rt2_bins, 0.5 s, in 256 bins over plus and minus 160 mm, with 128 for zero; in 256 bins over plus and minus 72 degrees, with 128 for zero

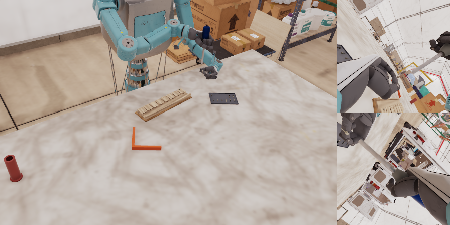R 530 105 311, 100 -8 -6, 8 100 -3, 0, tips 37 63 103, 19 34 73, 6 33 72. L 483 109 127, -8 -97 24, -100 8 -2, 0, tips 18 -40 106, 19 -52 108, 7 -44 70. Base. Camera 1548 -922 1060, -61 47 -64, 57 82 6

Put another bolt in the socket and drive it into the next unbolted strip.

0 137 131 112 128 127 134 255 128 128 128 128 128 128 128 128 128 128 128 128 129 128 121 255 128 128 128 128 128 128 128 128 128 128 128 128
